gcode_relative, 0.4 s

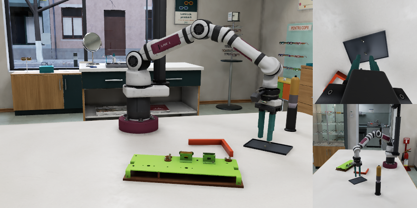R 342 394 46, -4 1 -100, 93 36 -3, 27. Camera 1318 -231 385, -95 22 -20, 23 97 1

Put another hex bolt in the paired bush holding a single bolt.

G91 G1 X4.3 Y0.7 Z7.6 A2.3 B0.5 C27.4 S29.4
